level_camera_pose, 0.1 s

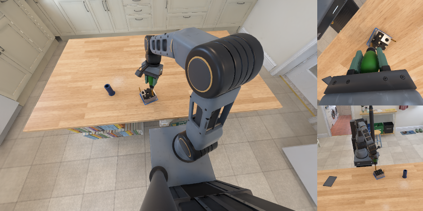R -41 458 394, -12 96 -24, -91 -1 42, 34. Base. Camera 653, 0 88 47, 100 0 0
R490615349488596476409499542034 B500500500

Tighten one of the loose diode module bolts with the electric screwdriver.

R491615349488596476409500542000
